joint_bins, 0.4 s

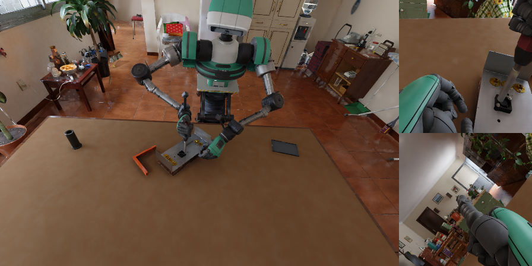R joints 55 61 -77 116 129 51 21, 584 -148 997, 69 72 8, 71 -70 12, 0, tips 65 95 80, 21 34 65, 5 32 57, -11 29 52, -27 35 66. L joints 54 20 -64 82 55 -35 51, 543 -122 816, -18 -69 -71, -97 25 0, 1, tips 18 -35 106, 18 -59 108, 6 -43 74, -10 -41 66, -22 -39 60. Torso joints 233. Base. Camera 1157 -175 1515, -74 5 -68, 1 100 7

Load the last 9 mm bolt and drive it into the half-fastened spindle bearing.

125 126 127 126 124 129 130 0 128 128 128 128 128 128 128 128 128 128 128 128 128 128 128 128 128 128 128 128 128 128 4 128 128 128 128 128 128 128 128 128 128 128 128 128 128 128 128 128 128 128
